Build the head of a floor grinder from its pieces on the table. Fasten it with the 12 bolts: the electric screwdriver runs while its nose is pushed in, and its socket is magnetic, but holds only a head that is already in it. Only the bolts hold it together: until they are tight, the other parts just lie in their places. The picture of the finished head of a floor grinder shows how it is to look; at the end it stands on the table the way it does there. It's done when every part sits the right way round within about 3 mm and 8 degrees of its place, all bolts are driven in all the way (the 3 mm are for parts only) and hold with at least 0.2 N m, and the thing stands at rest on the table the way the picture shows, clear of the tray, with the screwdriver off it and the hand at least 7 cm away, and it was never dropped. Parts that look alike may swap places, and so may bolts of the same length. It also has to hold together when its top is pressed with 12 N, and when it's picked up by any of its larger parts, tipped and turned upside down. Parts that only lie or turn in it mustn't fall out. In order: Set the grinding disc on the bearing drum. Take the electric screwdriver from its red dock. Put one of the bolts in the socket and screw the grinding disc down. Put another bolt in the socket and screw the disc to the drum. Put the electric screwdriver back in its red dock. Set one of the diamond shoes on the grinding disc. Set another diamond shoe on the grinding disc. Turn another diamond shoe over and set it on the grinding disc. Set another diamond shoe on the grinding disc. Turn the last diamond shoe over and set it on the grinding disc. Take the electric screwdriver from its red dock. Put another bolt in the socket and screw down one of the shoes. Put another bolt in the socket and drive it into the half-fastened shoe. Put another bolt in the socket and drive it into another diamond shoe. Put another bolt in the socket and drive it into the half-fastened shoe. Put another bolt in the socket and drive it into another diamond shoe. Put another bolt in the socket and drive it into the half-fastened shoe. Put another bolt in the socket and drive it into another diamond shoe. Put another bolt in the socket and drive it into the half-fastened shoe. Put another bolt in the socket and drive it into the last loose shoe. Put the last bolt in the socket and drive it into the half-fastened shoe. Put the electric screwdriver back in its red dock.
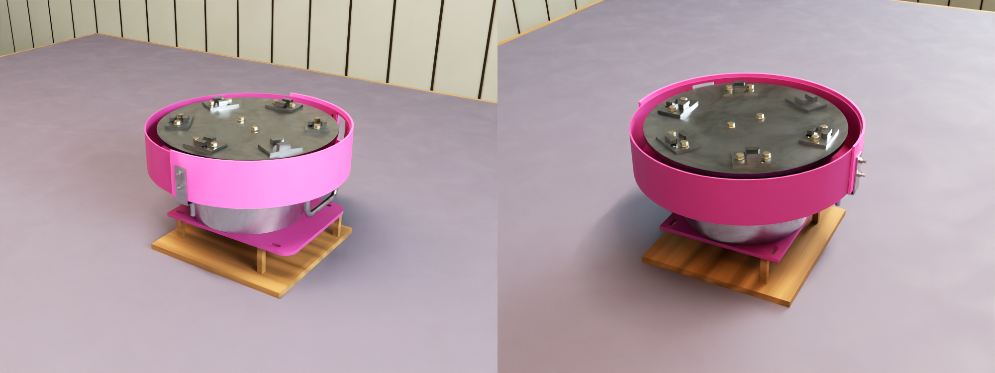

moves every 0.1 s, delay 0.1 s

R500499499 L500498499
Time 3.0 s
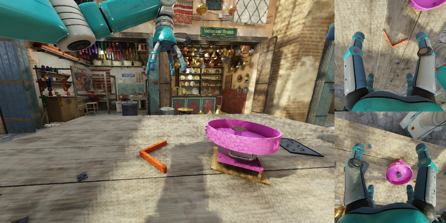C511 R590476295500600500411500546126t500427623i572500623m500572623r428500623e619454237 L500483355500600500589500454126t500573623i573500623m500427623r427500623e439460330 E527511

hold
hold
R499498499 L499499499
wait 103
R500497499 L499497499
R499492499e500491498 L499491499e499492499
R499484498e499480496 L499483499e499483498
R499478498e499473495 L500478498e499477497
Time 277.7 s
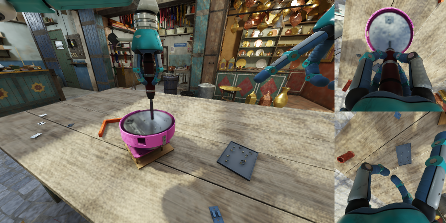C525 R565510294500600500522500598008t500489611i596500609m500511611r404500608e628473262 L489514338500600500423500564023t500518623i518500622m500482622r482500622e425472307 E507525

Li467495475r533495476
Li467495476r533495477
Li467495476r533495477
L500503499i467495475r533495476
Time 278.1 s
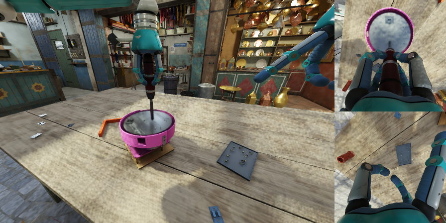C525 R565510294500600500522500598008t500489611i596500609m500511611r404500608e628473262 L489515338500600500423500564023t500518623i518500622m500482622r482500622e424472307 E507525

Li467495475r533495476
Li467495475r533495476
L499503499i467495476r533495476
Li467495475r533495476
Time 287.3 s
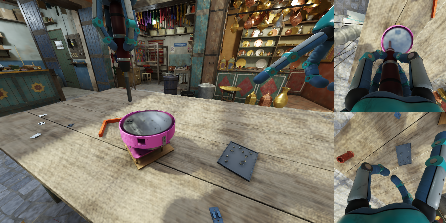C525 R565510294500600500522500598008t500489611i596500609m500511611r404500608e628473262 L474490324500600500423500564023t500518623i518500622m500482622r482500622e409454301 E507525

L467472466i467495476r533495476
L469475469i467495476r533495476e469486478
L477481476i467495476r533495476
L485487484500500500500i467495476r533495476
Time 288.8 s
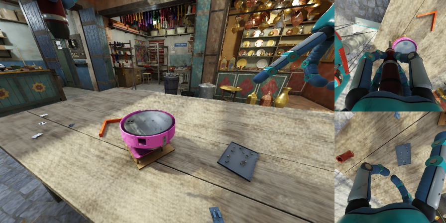C525 R565510295500600500521500598008t500489611i596500609m500511611r404500608e628473261 L457478307500600500423500564023t500518623i518500622m500482622r482500622e390445289 E507525

R479498512500494500500 L477498488500494500500i467495476r533495476 B500501553
R479499512500494500500 L477498489500494499500i467495476r533495476 B500503558
R484499508500495500500 L484498493500496500500i467495476r533495477 B500505559
R492498503 L492497496i467495476r533495477 B500507552
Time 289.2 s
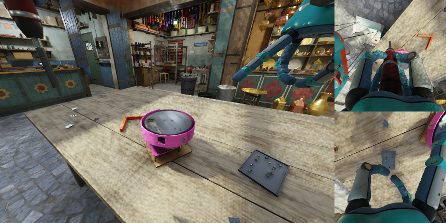C525 R557510300500600500513500599008t500489611i596500609m500511611r404500608e623474266 L448478303500600500418500557023t500518623i518500622m500482622r482500622e384445285 E507525

R500498498501501500500 L500497501500501500500i467495476r533495477 B500509537
R509499492501504500500 L509498506500503500500i467495476r533495476 B500511520
R515499488500506500500 L516498509500505500500i467495476r533495476 B496512508
R515498487500506500500 L517497508500506500500i467495476r533495477 B486512504
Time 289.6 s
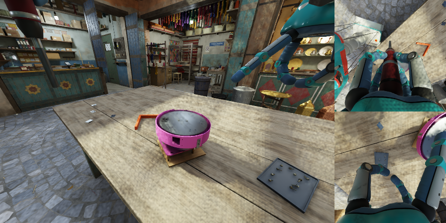C525 R558510298500600500516500599008t500489611i596500609m500511611r404500608e621473269 L449478305500600500419500559023t500518623i518500622m500482622r482500622e382445282 E507525

R509497489 L510496502i467495476r533495477 B472511509
R499497494 L499496494i467495476r533495476 B460508521
R493497500500498500500 L492497492501498500500i467495476r533495476 B451507524
R495498503 L494498495i467495476r533495476 B447506524
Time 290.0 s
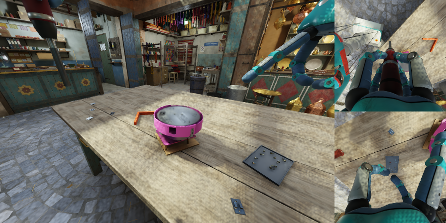C525 R561510296500600500519500598008t500489611i596500609m500511611r404500608e625473269 L452478306500600500422500562023t500518623i518500622m500482622r482500622e386445289 E507525

R499499502500499500500 L499498497500499500500i467495476r533495476 B447505524
R501500501 L502498499i467495476r533495476 B450504524
R501499499 Li467495476r533495476 B460503524
R502498500 L502498500i467495476r533495477 B473503524
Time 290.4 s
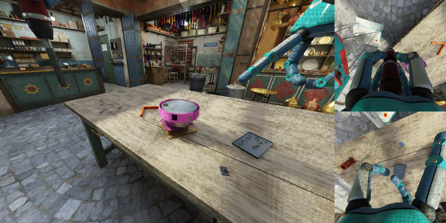C525 R560510297500600500518500598008t500489611i596500609m500511611r404500608e624474270 L451478306500600500421500561023t500518623i518500622m500482622r482500622e385445288 E507525

R503500503 Li467495476r533495477 B486503524
R503500502 L503499503i467495476r533495476 B496503519
R506499498500502500500 L507498504500501500500i467495476r533495476 B500503504
R514498490500504500500 L515497505500504500500i467495476r533495476 B501503489
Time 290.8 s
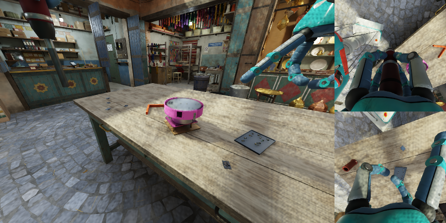C525 R561510297500600500518500598008t500489611i596500609m500511611r404500608e625473266 L453478306500600500421500561023t500518623i518500622m500482622r482500622e386445285 E507525

R518498484500505500500 L520496505500506500500i467495476r533495476 B501503476
R517499485500506500500 L520498507500506500500i467495476r533495476 B502503464
R515499487500505500500 L518498507500505500500i467495476r533495476 B502502458
R514499490500504500500 L516498506500504500500i467495476r533495476 B502501451
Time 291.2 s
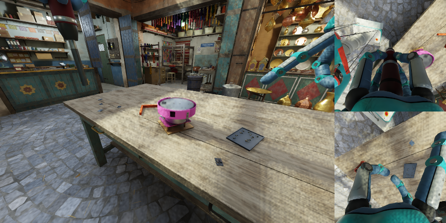C525 R568510291500600500526500597008t500489611i596500609m500511611r404500608e629473262 L461478309500600500426500567023t500518623i518500622m500482622r482500622e392445289 E507525

R512498490500504500500 L515498503501503500500i467495476r533495476 B502500447
R510498492500503500500 L512497501501503500500i467495476r533495476 B502498444
R509498494500502500500 L511498501i467495476r533495476 B501496438
R510499493500502500500 L512498502500502500500i467495476r533495476 B501494432
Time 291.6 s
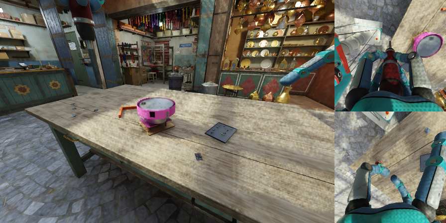C525 R573510288500600500531500595008t500489611i596500609m500511611r404500608e634472257 L467478311500600500430500571023t500518623i518500622m500482622r482500622e397445292 E507525

R510499492500502500500 L512497501500502500500i467495476m501535473r533495476 B502492429
R510499494500502500500 L511497500500502500500i467495476m501535473r533495476 B502490426
R509498495 L510498500500502500500i467495476r533495476 B501487425
R508498496500501500500 L509498500t500476485i467495476m501535474r533495476 B500485424
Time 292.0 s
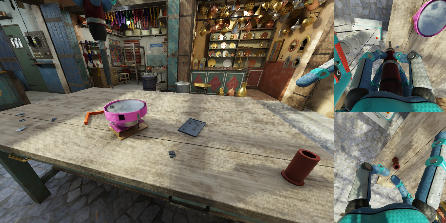C525 R577510285500600500534500594008t500489611i596500609m500511611r404500608e637471253 L472478311500600500432500573023t500518623i518500622m500482622r482500622e401445293 E507525

R507498497 L507497498i467495476r533495476 B500482425
R506499498 L506497498i467495476m501535473r533495476 B500479426
R506499498 L506498499i467495476m501535473r533495476 B500476424
R506498498 L507498498i467496476m501535473r533495476 B500473425
